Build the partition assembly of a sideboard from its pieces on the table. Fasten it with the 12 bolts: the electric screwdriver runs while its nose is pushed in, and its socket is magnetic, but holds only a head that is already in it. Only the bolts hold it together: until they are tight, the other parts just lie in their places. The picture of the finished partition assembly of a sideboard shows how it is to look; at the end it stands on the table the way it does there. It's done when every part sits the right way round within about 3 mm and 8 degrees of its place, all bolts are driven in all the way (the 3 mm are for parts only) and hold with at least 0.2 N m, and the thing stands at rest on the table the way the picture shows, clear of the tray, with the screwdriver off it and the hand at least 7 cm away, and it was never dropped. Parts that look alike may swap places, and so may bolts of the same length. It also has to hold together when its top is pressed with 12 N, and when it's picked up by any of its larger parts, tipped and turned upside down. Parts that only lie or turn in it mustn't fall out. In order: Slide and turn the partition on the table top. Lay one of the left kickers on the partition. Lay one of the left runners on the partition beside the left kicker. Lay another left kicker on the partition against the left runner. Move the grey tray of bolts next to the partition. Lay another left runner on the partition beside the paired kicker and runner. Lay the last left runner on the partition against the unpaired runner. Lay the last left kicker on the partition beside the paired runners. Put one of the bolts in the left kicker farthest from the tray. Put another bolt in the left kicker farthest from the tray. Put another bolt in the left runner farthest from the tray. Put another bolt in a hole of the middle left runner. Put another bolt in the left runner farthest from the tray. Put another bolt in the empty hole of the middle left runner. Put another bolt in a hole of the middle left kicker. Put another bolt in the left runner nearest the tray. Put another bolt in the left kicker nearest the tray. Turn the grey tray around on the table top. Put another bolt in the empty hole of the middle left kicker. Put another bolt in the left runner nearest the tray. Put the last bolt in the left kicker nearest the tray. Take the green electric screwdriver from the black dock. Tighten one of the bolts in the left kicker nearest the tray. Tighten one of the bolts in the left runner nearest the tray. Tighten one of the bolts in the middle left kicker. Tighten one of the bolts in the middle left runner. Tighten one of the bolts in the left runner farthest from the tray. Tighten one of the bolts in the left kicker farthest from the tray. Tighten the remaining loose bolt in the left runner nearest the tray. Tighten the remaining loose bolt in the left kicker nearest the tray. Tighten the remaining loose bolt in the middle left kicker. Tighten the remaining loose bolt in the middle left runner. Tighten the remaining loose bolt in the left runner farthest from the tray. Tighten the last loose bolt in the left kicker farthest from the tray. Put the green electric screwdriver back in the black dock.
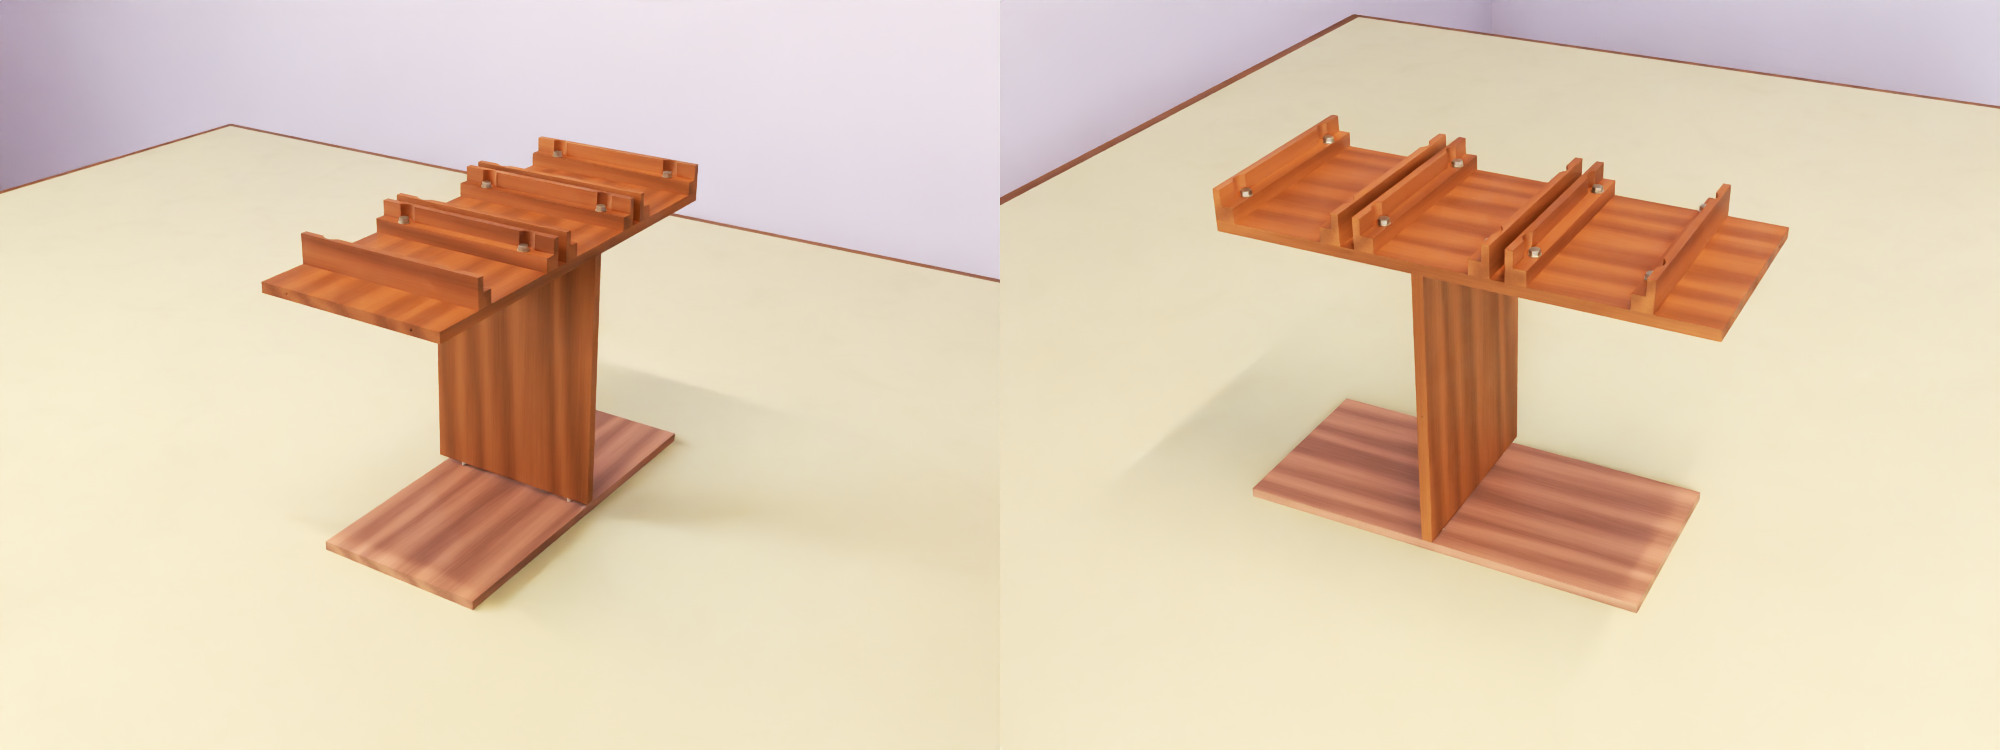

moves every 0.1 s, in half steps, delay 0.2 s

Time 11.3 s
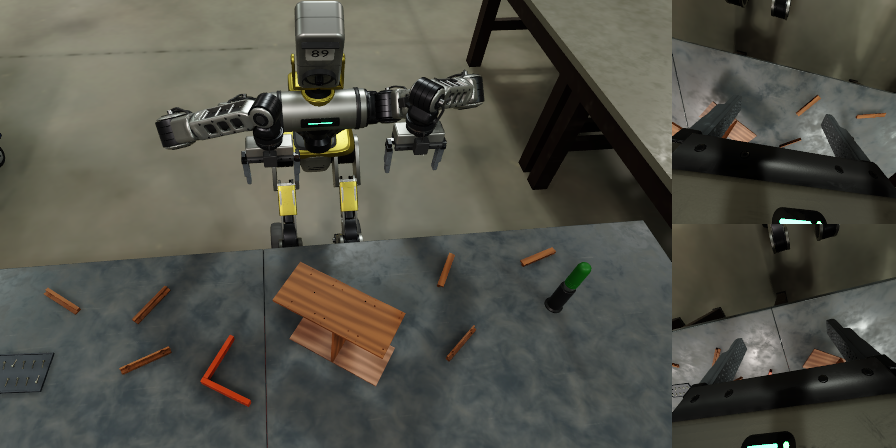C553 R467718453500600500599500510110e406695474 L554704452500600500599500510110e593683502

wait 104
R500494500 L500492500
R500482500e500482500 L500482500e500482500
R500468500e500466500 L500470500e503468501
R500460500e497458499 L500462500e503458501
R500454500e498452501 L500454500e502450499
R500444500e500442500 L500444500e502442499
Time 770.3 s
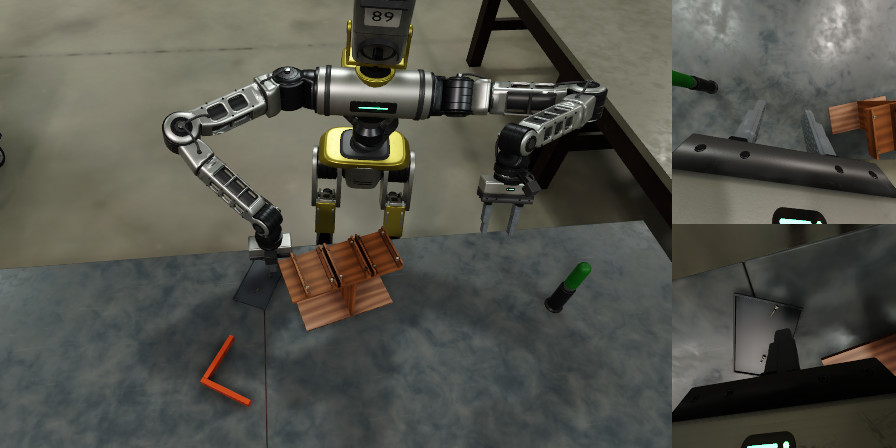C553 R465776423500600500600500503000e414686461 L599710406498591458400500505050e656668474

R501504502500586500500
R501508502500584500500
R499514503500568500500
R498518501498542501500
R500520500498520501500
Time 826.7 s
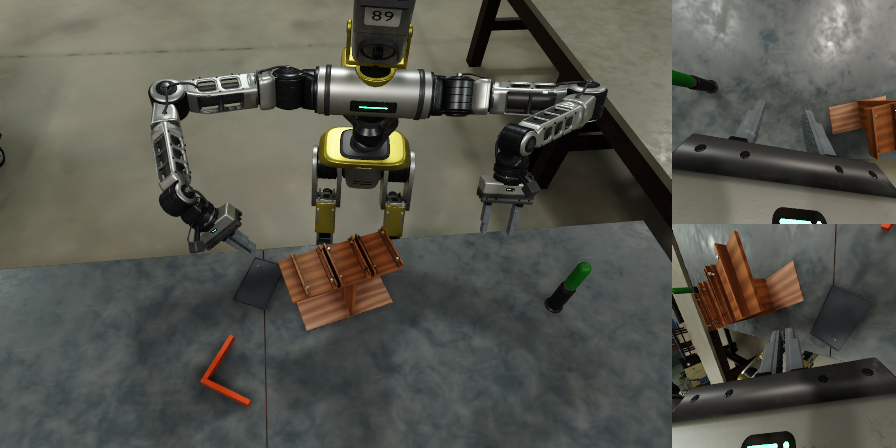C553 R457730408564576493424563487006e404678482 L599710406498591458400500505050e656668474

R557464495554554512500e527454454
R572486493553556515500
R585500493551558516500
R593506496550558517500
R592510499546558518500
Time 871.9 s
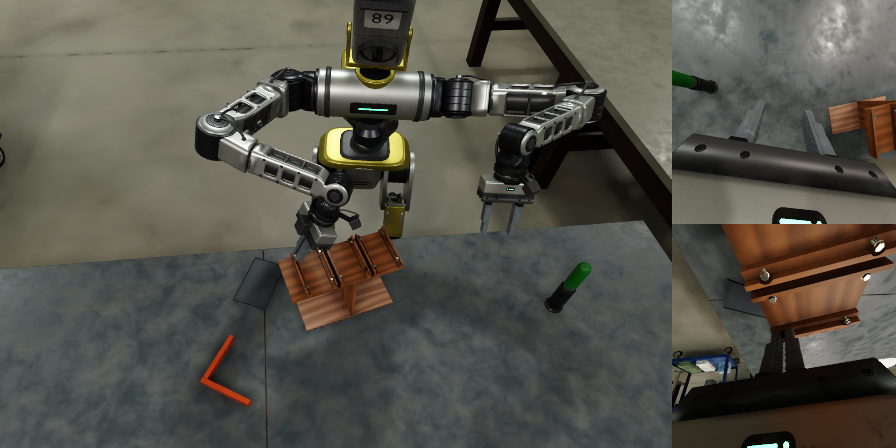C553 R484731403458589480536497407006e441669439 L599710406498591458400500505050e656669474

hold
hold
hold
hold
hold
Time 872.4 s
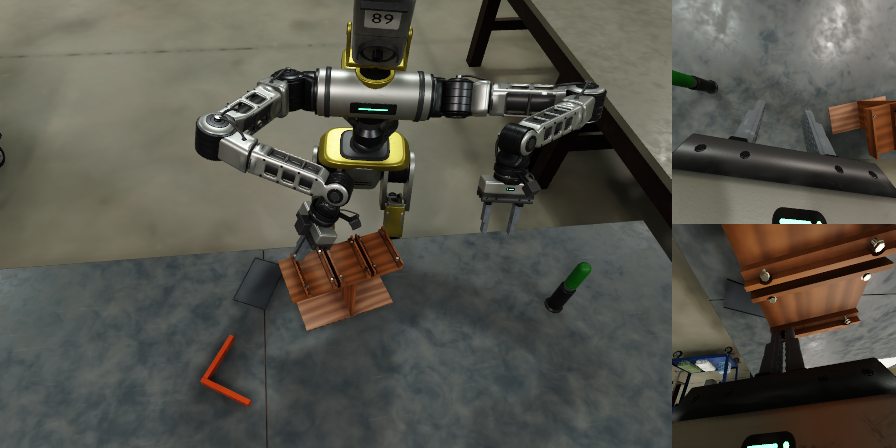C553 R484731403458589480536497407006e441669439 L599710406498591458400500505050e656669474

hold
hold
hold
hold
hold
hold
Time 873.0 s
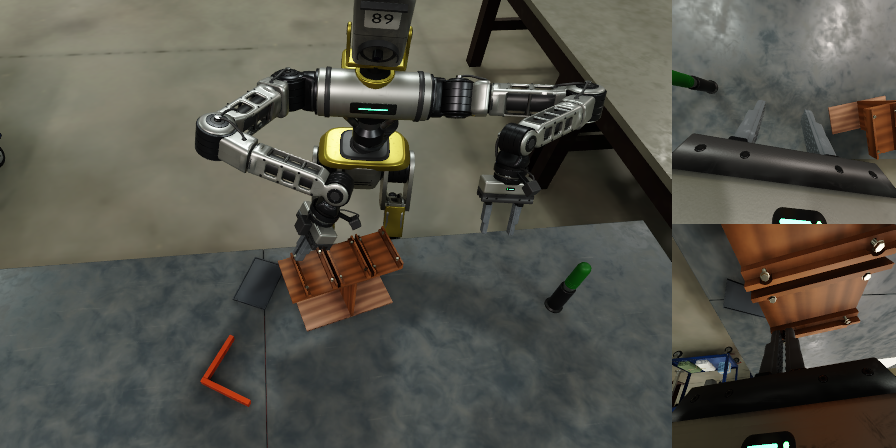C553 R484731403458589480536497407006e441669439 L599710406498591458400500505050e656669474

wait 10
R500504500
R500500500500500500500
R500498500
R501498502
R501500502
R501502502
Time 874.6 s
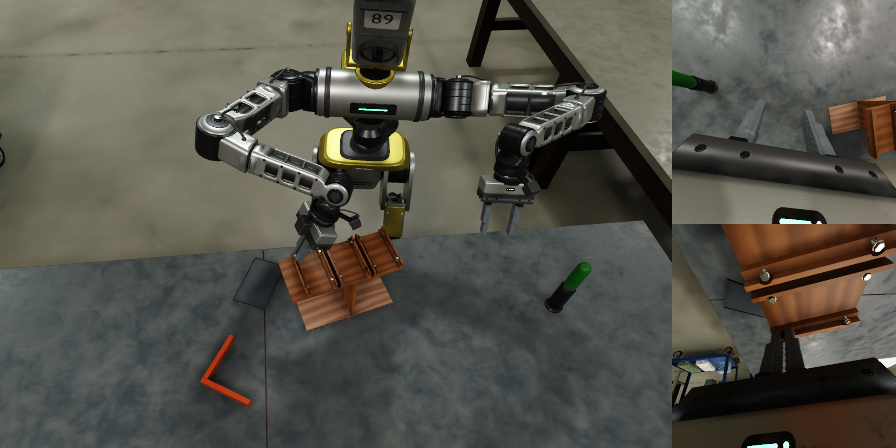C553 R484731403458589480536497407006e441669439 L599710406498591458400500505050e656669474

R500504500
Re503494501
R500504500
R500504500502500499500
hold
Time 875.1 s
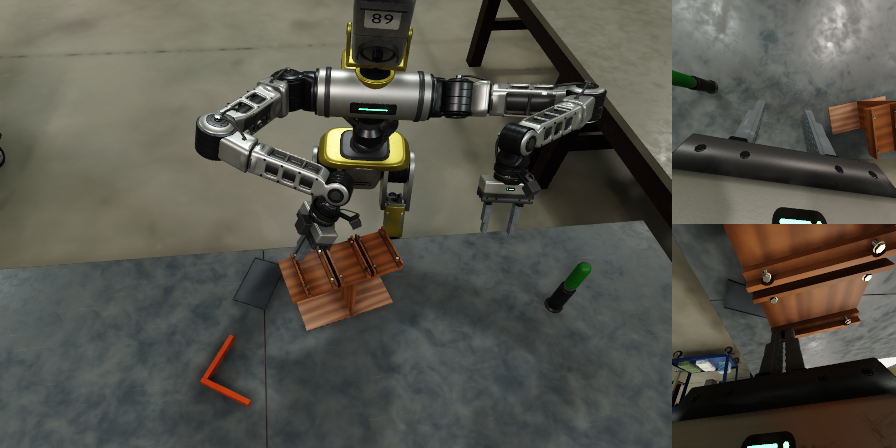C553 R484731403458589480536497407006e441669439 L599710406498591458400500505050e656669474

hold
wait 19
R500502500
R500498500
R501496497
R501498497
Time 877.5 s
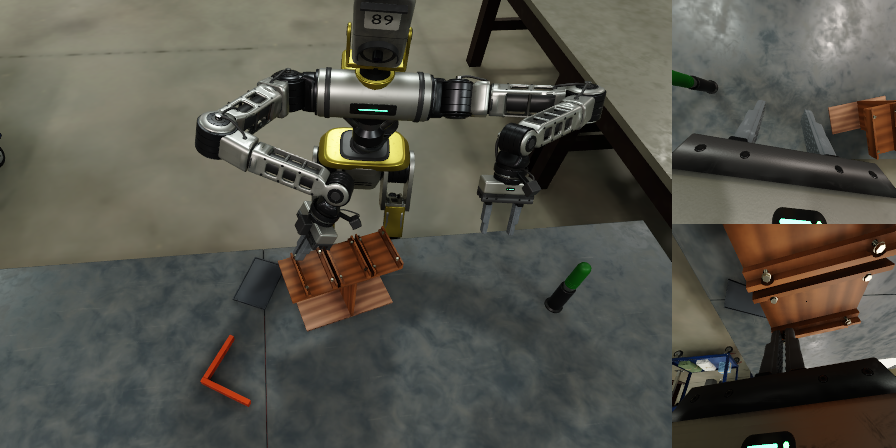C553 R484731403458589481536497407006e441668439 L599710406498591458400500505050e656670474

R502502499
R500504500
R500504500
hold
hold
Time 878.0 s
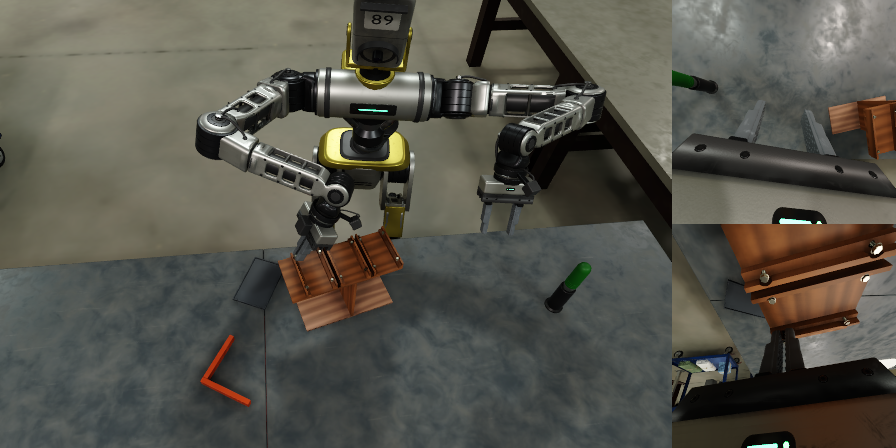C553 R484731403458589481536497407006e441669439 L599710406498591458400500505050e656670474

hold
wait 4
R499502503
hold
hold
R500500500
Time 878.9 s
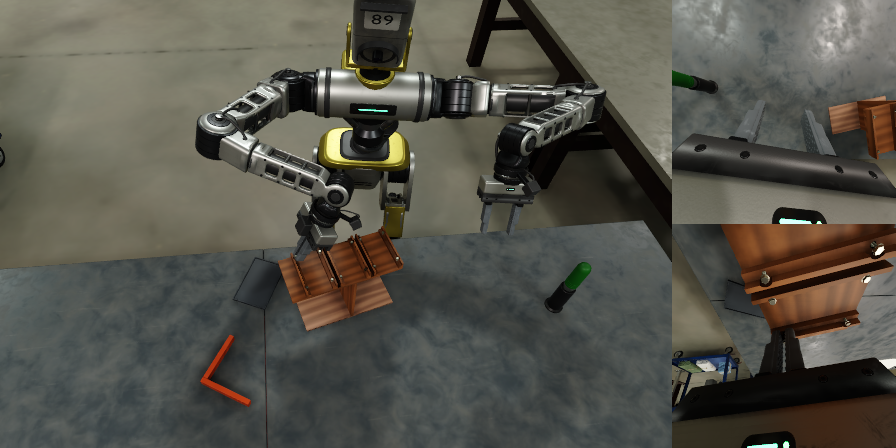C553 R484732403458589481536497407006e441669439 L599710406498591458400500505050e656670474

hold
hold
hold
hold
hold
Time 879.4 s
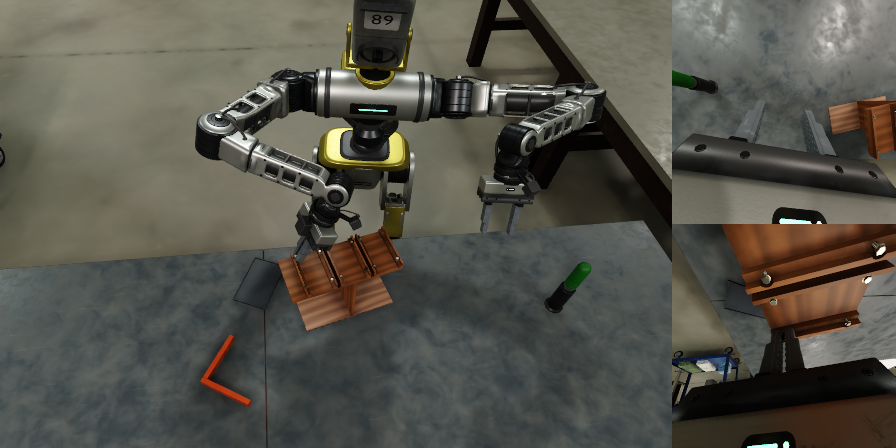C553 R484732403458589481536497407006e441669439 L599710406498591458400500505050e656670474

hold
hold
hold
hold
hold
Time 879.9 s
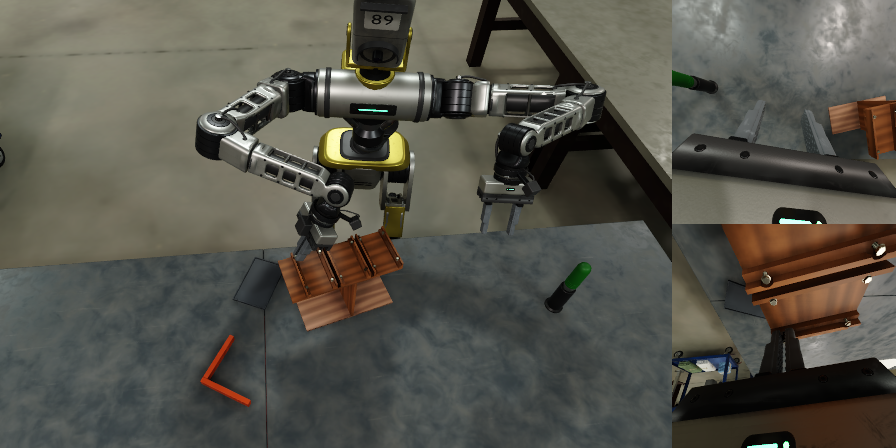C553 R484732403458589481536497407006e441669439 L599710406498591458400500505050e656670474

hold
hold
hold
hold
hold
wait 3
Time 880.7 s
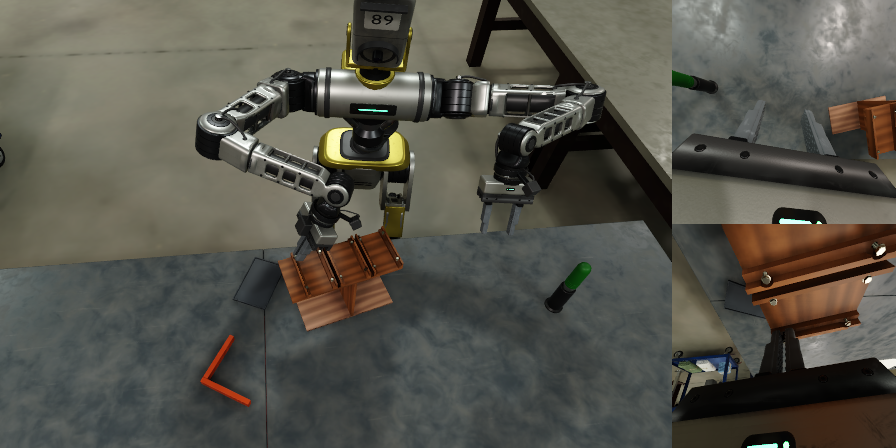C553 R484732403458589481536497407006e441669439 L599710406498591458400500505050e656670474

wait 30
R500502500
hold
R500502500
R500502500
R500502500500500500515
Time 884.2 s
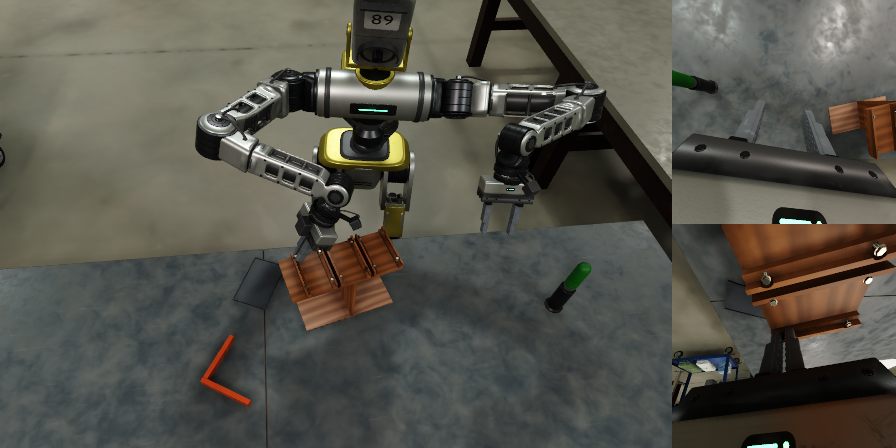C553 R484732403458589481536497407006e441669439 L599710406498591458400500505050e656670474

R500500500500500500507
hold
hold
hold
hold
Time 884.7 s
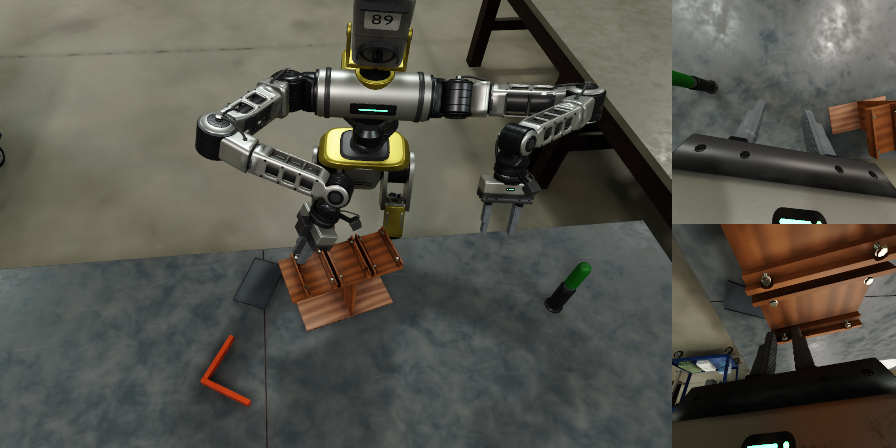C553 R484732403458589481536497407021e441669439 L599710406498591458400500505050e656670474

hold
hold
R500498500
R499494498
R499482498
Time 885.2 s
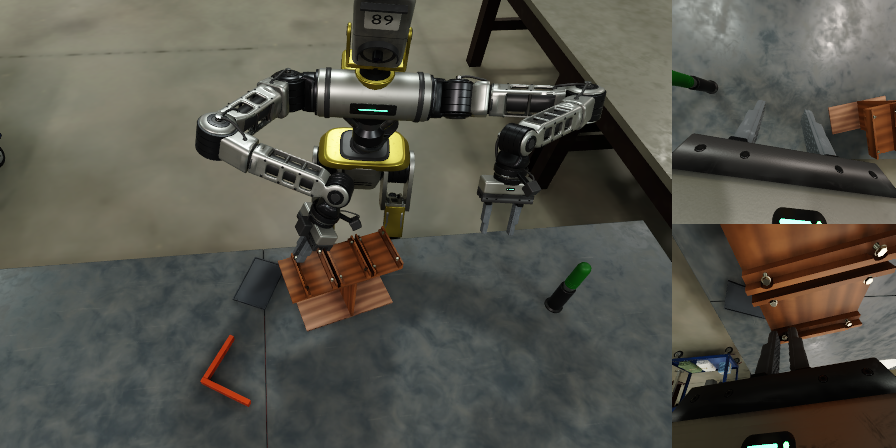C553 R484732403458589481536497407013e441669439 L599710406498591458400500505050e656670474

R497468499497502499500
R493460503493510494500
R486456507486524489500
R477460507478538482500
R468472508472552473500
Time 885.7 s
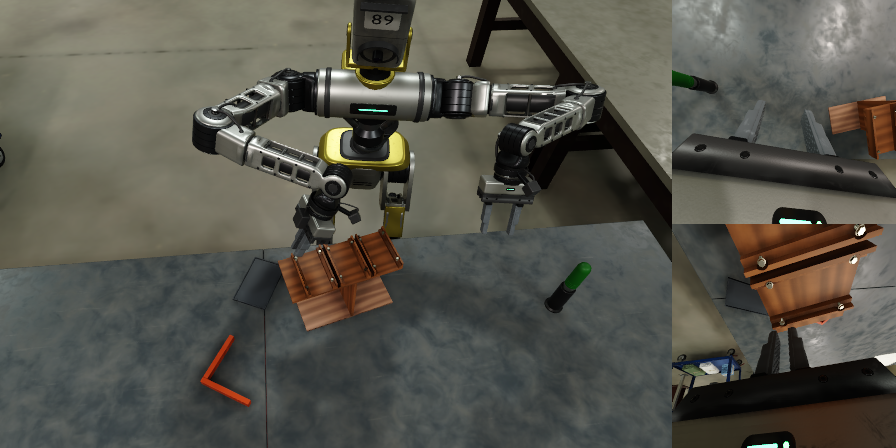C553 R483725403460589480531493405013e440666441 L599710406498591458400500505050e656670474

R460480510468562469537
R455484512466568465500
R456484514467570462500
R458484515471570461500e444510559
R458482515472572460500
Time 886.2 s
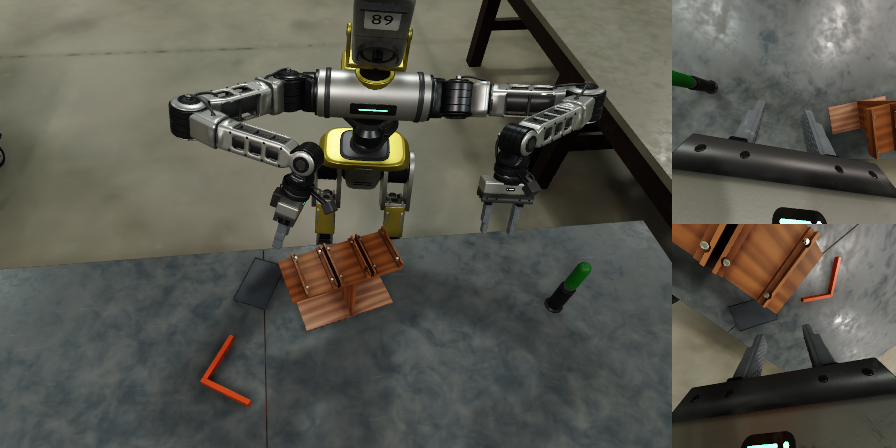C553 R473718406472592472472465411050e425666451 L599710406498591458400500505050e656670474

R457482516476572458500
R458482515480570457500
R459482517482570456500
R463484515484566457500
R467486513487560462500
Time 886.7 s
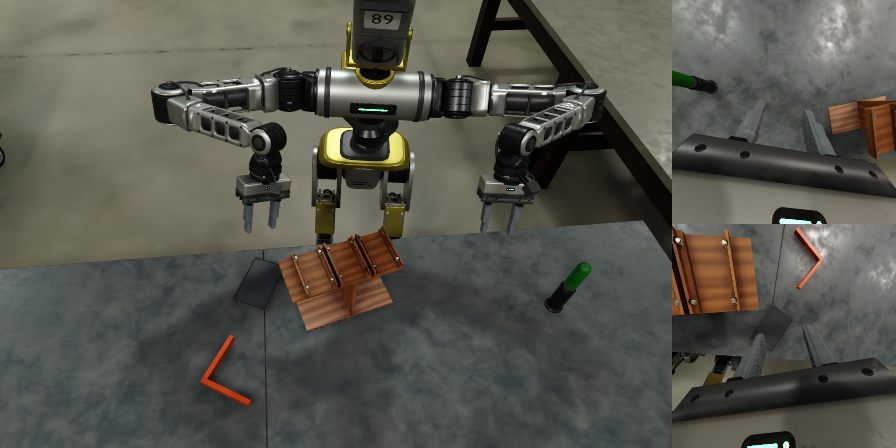C553 R462713410488592464412473460050e411671469 L599710406498591458400500505050e656669474

R474490510490546469500
R483494506494530478500
R490496502499518487500
hold
hold
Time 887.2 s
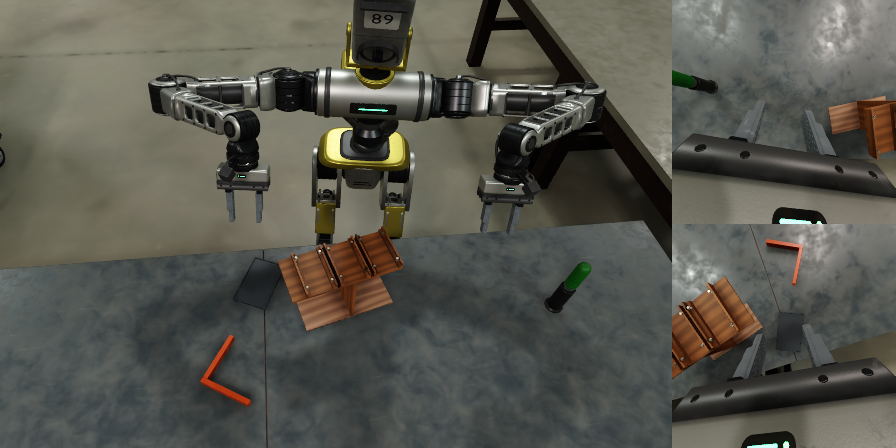C553 R455710413498591458400499504050e404676484 L599710406498591458400500505050e656669474

hold
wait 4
B500500498
R495500504 L494500496500502500500 B500500489
R483500515500504500500 L481500487500506500500 B499500473
R466500527500510500500 L461500478500510500500 B498500457
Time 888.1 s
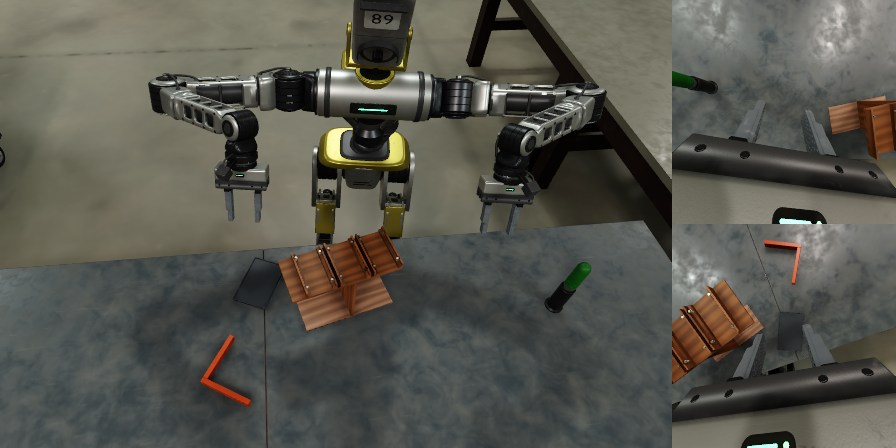C553 R454709414497591458400500506050e404676485 L599710405497591458400500506050e656669474

R458500537500514500500 L449500475500512500500 B498500444
R462500537500512500500 L451498481500510500500 B498500437
R474502530500508500500 L465500487500508500500 B498500436
R490500516 L484500494 B497500442
R503500496 L504500500 B498500452
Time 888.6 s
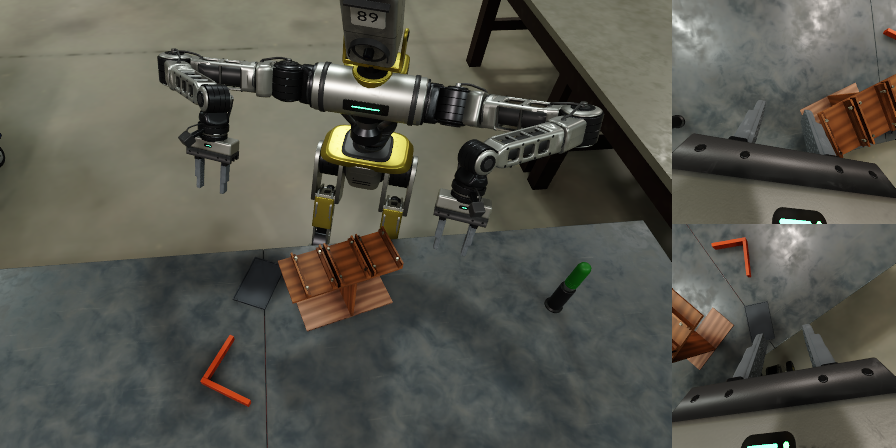C553 R429709440486591460406500533050e401680517 L566710392486591461406500533050e641664447

R514500478500496500500 L525500506500494500500 B499500467
R523500460500490500500 L545500507500490500500 B500500485
R530500451501486502500 L555500510501488502500
R528498456501488502500e496478453 L551500509500488500500
R518500472500492500500 L534502506500492500500
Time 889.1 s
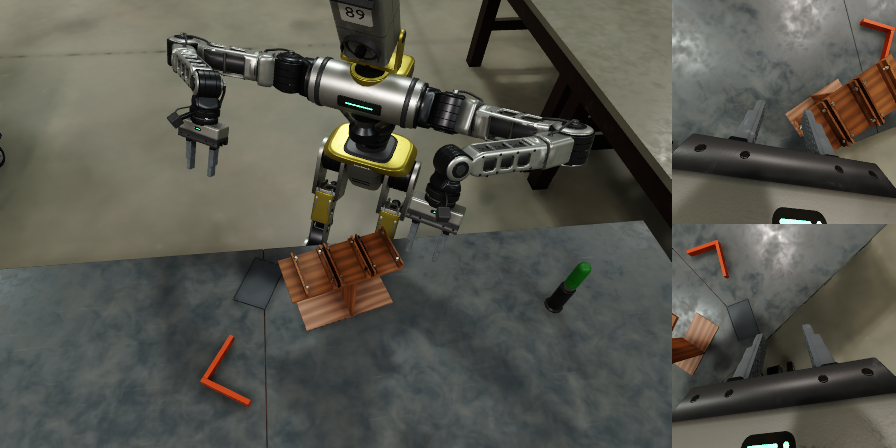C553 R423710450482591461409500542050e403679536 L555710390483591462409500542050e632666433

R507500488 L515500504
hold
hold
hold
hold
R500500500
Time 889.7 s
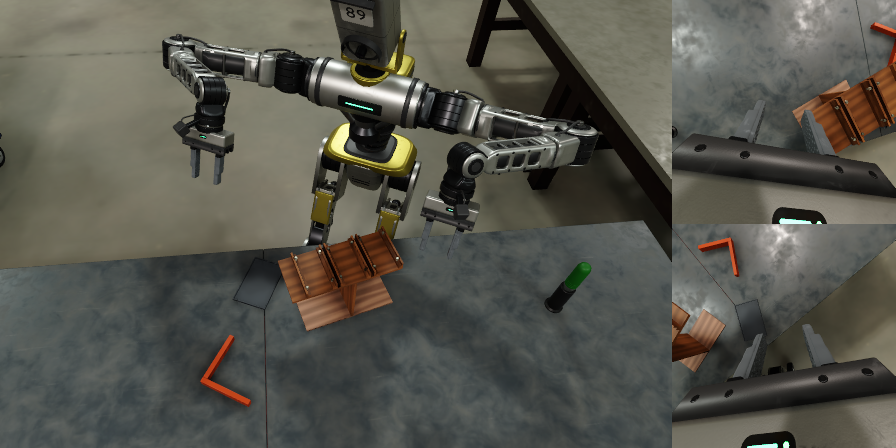C553 R427709445484591461407500537050e402676528 L562710392484591461407500537050e638670438

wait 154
L504500500500500500510
L513502500502500499500
L531508501504500498500
L554514501507500497500
L574518503509500496500
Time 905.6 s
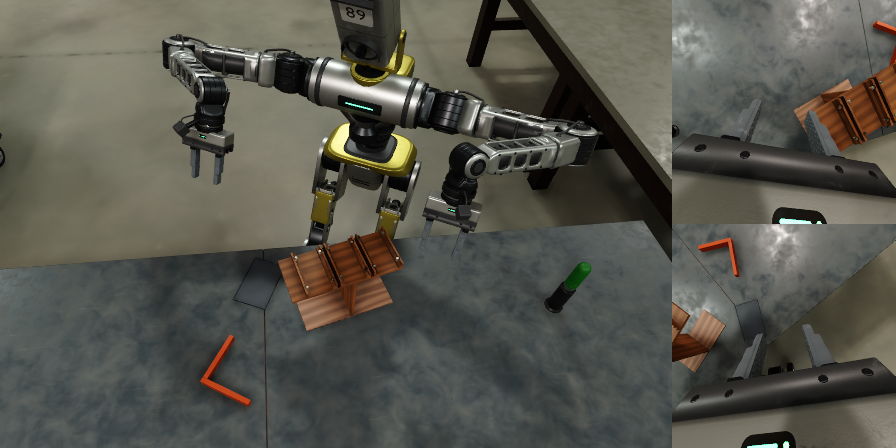C553 R427709445484591461407500537050e402676528 L564710392485591462407500537060e638671439

L590520504512500497500
L600522506514500496500
L602522510513500494500
L599520513513500494500
L598518512513500494500
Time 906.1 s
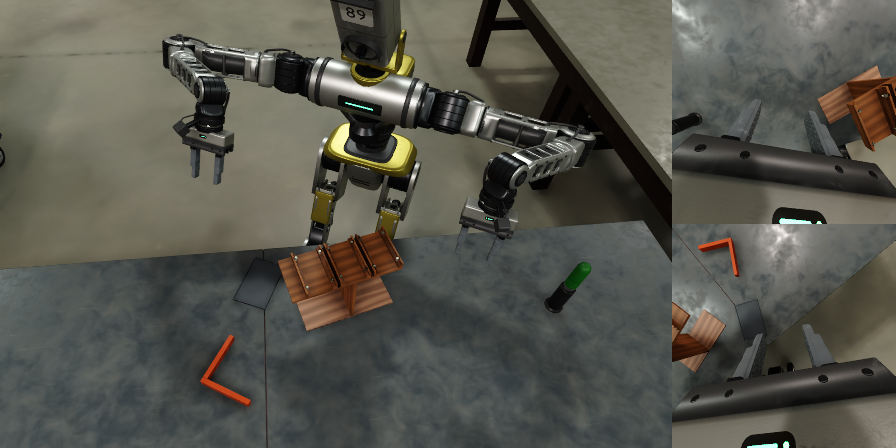C553 R427709445484591461407500537050e402676528 L587715393487595472407499538060e647683450

L597518510513500494500e508538536
L596516506513498494500
L595518504513498494500
L600520506512500492500
L603518507512500492500
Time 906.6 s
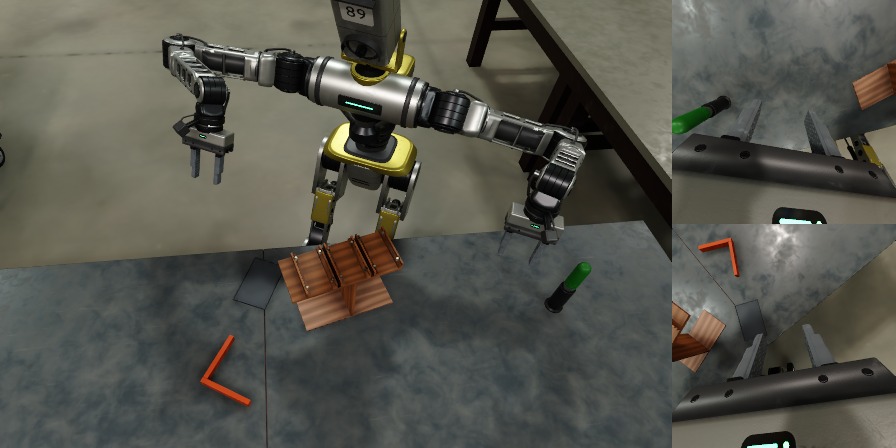C553 R427709445484590461407500537050e402675529 L614720395492598483407499537060e650694462

L602518510513500494500
L602516510513500494500e506488517
L602518510513500494500
L596516506510500493500e504480505
L584514500506498495500
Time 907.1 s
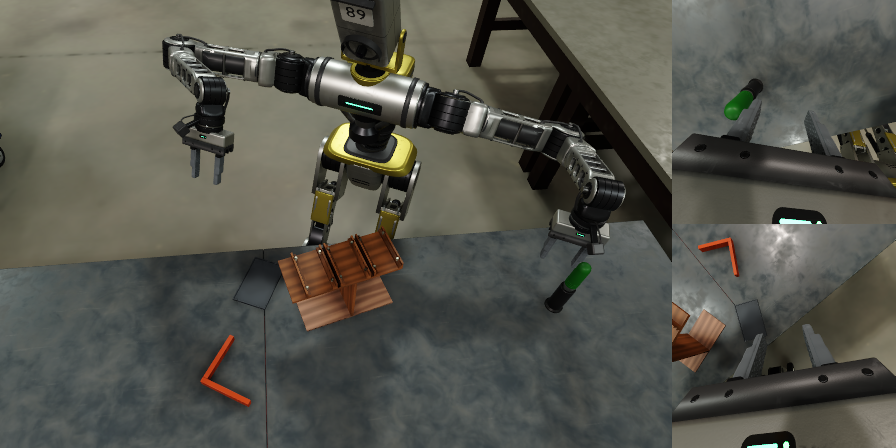C553 R427710445484591461407500537050e402676529 L642726398497600495407499537060e652695468

L564512499505500496500
L542506496
L525502497
L510500498
hold
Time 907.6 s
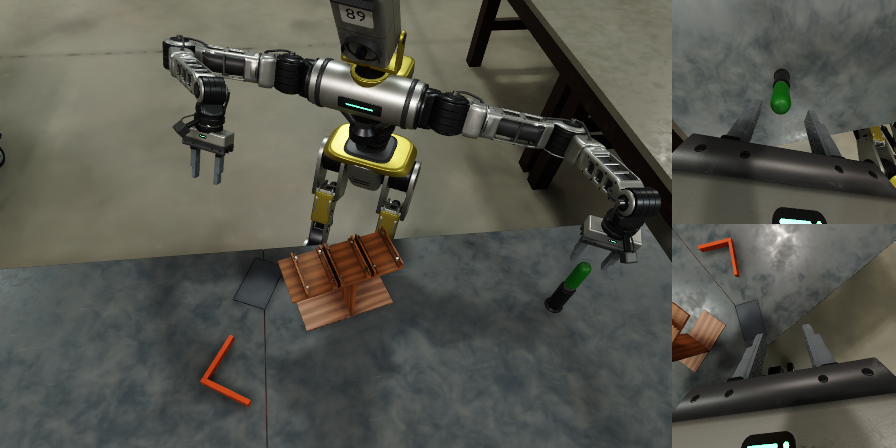C553 R427709445484591461407500537050e402676528 L660729398499600500407499537060e652692468

L499500498
hold
hold
hold
L500500500
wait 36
L500500500500500500490
L498508501
L498520501
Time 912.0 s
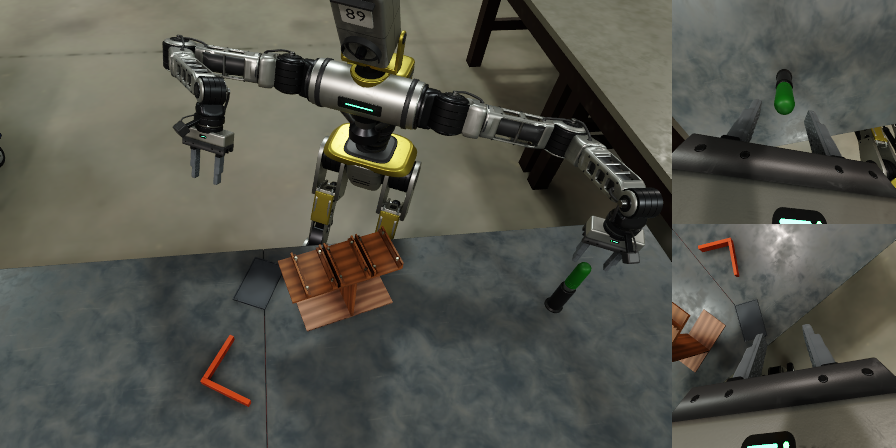C553 R427709445484591461407500537050e402676528 L660729398500600500407500537060e652692468

L497538504
L497556504
L499562503e500510509
L501558502
L503552501
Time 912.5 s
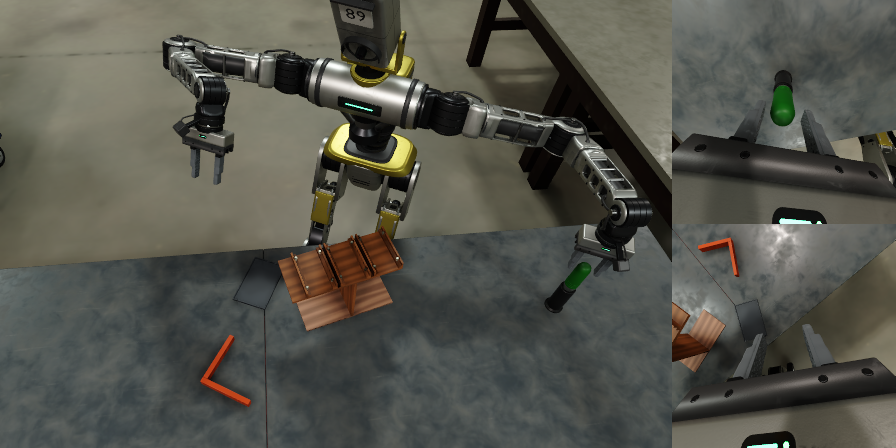C553 R427709445484591461407500537050e402676528 L660739399500600500407500537050e652692470

L504548503
L503536501
L503526501
L502516499
L499508498
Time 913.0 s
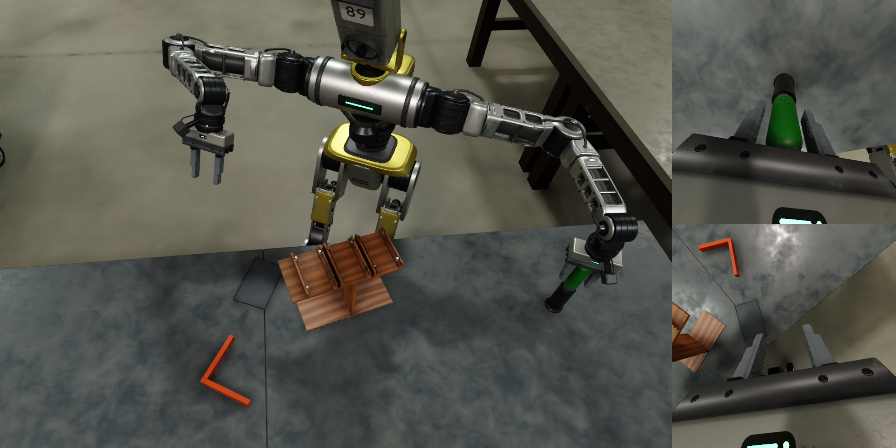C553 R427709445484591461407500537050e402675529 L660751399500600500407500537050e652693471

L500504500
L500502500
hold
L500500500500500500460
L500500500500500500460
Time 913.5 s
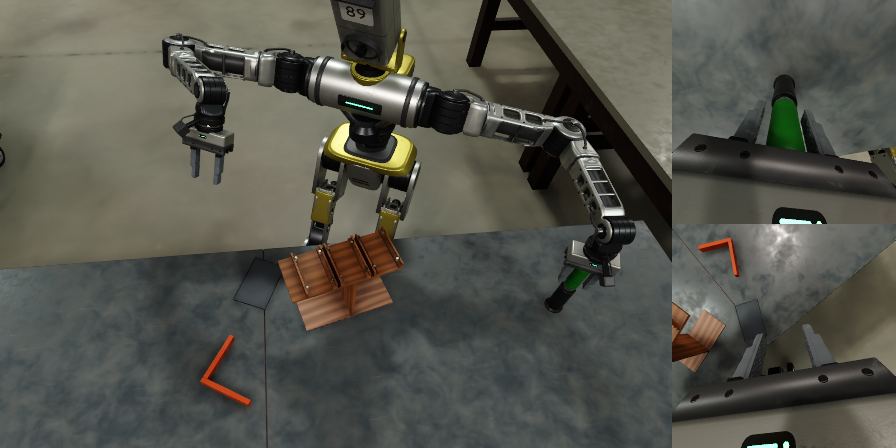C553 R427709445484591461407500537050e402675529 L660753399500600500407500537050e652693471

L500500500500498500467
hold
hold
hold
hold
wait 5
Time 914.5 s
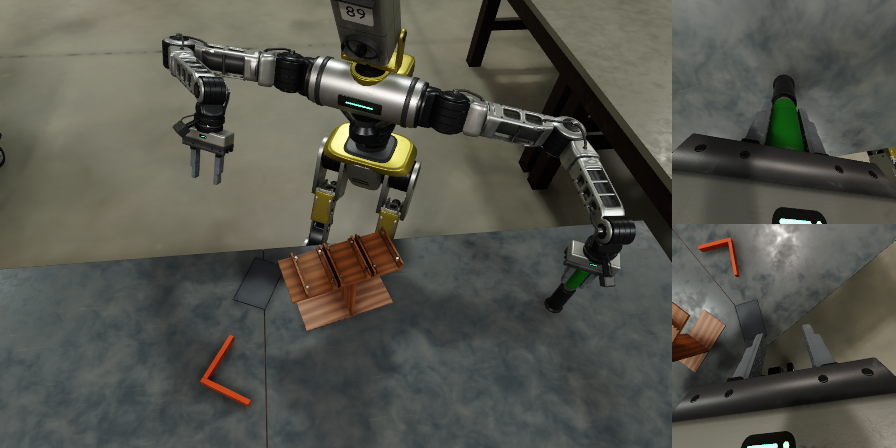C553 R427709445484591461407500537050e402675529 L660753399500600500407500536033e652693470

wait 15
Le501482497
Re500502500 Le503470496
Le503470496
Le500478496
Re500500500 Le500476496
Le499476494
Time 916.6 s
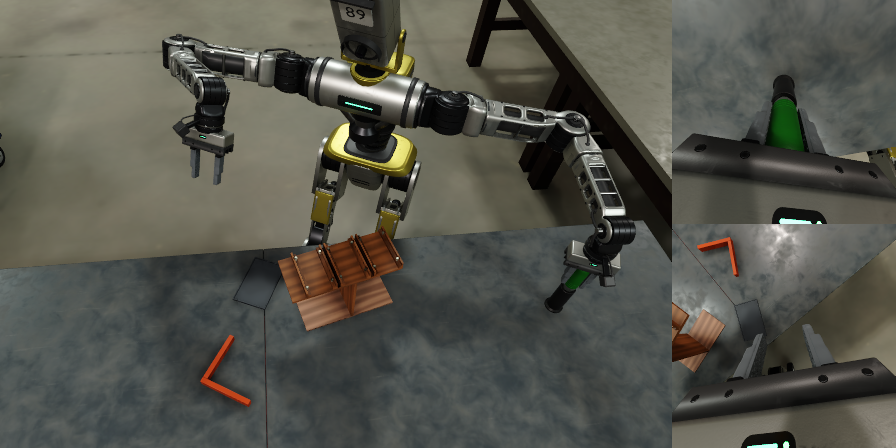C553 R427709445484591461407500537050e402676529 L660753399499600500407500536033e653688470

Le499480494
Re500504500 Le499476494
Le497478495
Le497482495
Le497476493
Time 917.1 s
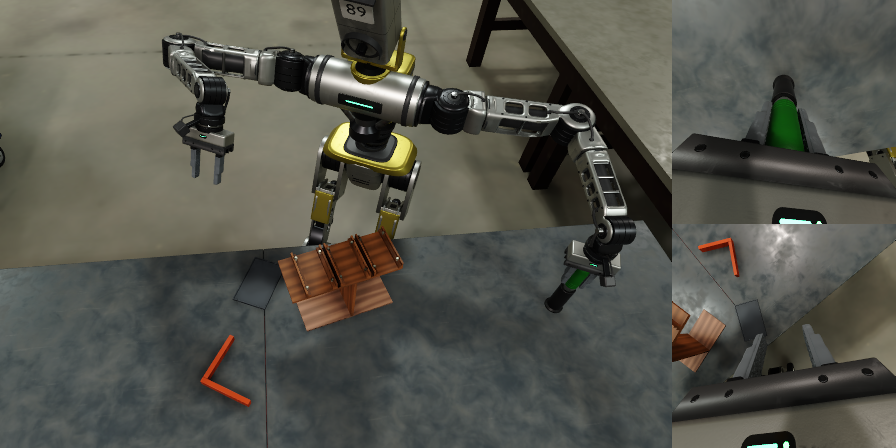C553 R427710445484591461407500537050e402675529 L660753399499600500407499536033e653682469

Le497478493
Le497478493
Le496478491
Le496478491
Le496478491
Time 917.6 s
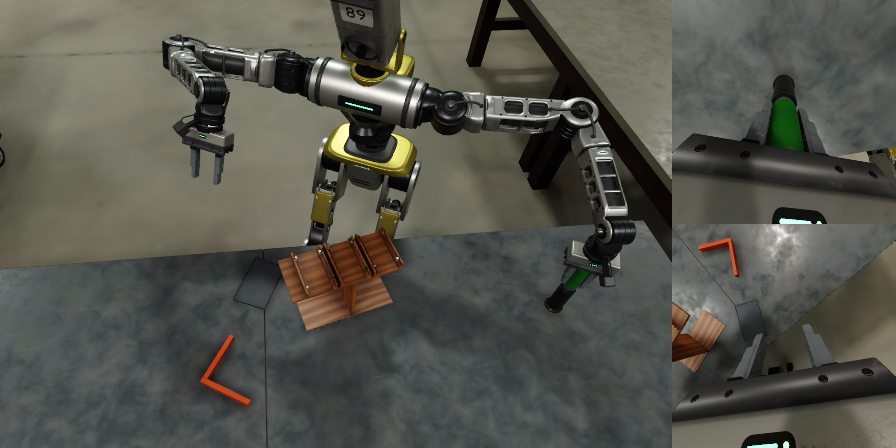C553 R427709445484590461407500537050e402676528 L660753399499600500407499536033e652676467

Le493478490
Le493478490
Le492478488
L502496499
L502486499e496486497
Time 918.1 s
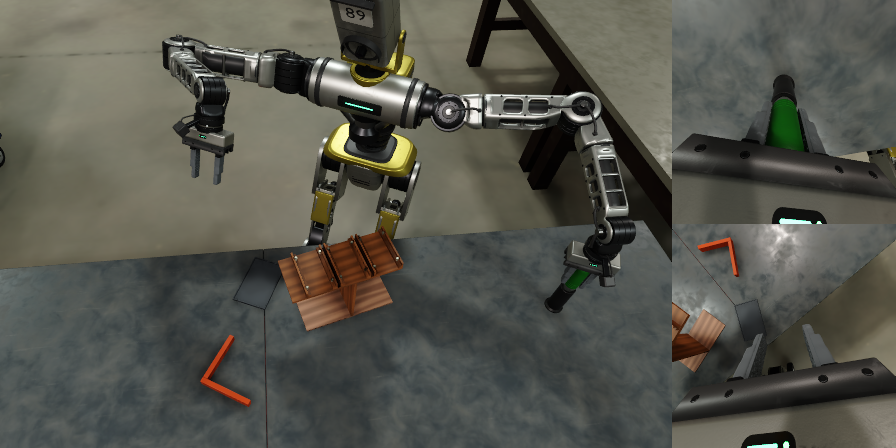C553 R427709445484590461407500537050e402676528 L660753399500600500407500536033e650670465

L500470500
L497450504
L497434504
L497422504
L499418503
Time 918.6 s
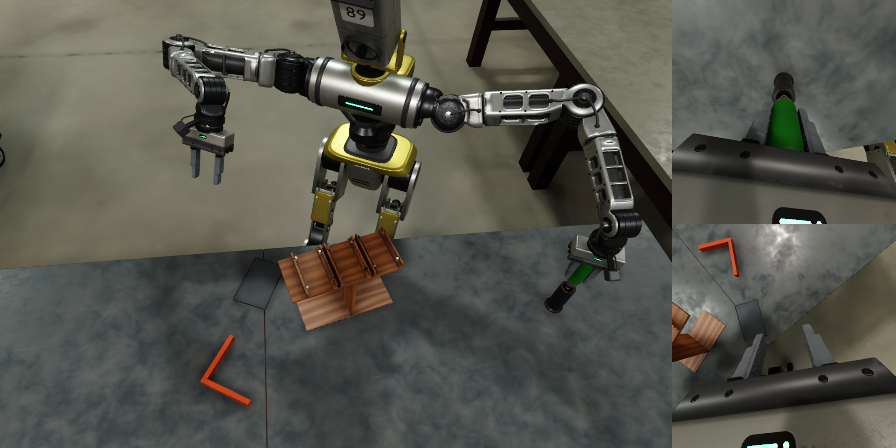C553 R427709445484591461407500537050e402676528 L660745399500600500407500536033e649665465

L501418502
L498422501
L492426502
L477432502
L453446500
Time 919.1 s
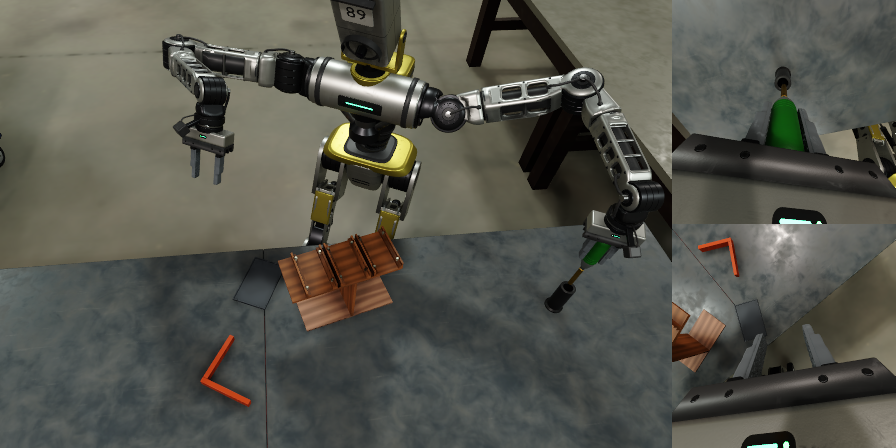C553 R427709445484591461407500537050e402676528 L660724400500600500407500536033e648658470

L431460499
L412470501
L402476502
L399480501e496494491
L400478498
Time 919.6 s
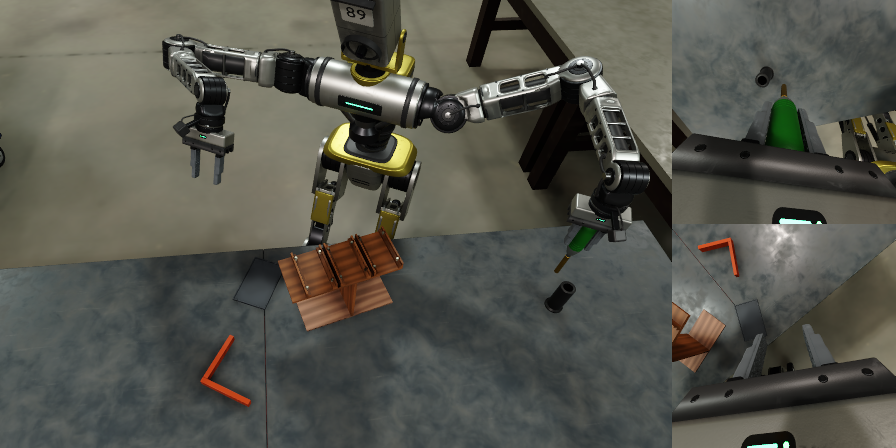C553 R427709445484591461407500537050e402676528 L642712400500600500407500536033e646652472

L401476496
L398478495
L395480496
L393480497
L393480497e463466458
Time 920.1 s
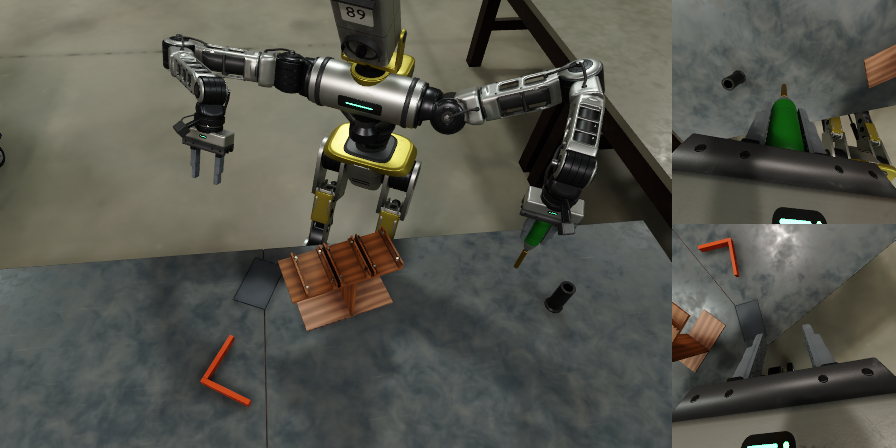C553 R427709445484591461407500537050e402676528 L615706399500600500407500536033e643650467

L390478496
L388478497
L391480498
L398478499
L402476497e445474457
